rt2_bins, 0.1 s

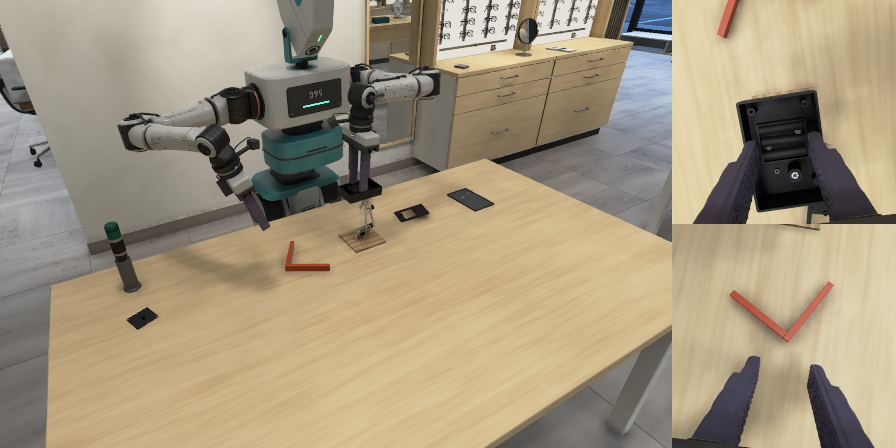R 400 -343 190, 3 33 -94, 100 -8 0, 47. L 412 -25 211, -1 -4 -100, -100 9 0, 47. Base. Camera 1342 -708 784, -71 46 -53, 56 83 -3

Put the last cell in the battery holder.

0 128 128 128 128 128 128 162 128 129 141 128 128 128 160 128 128 128
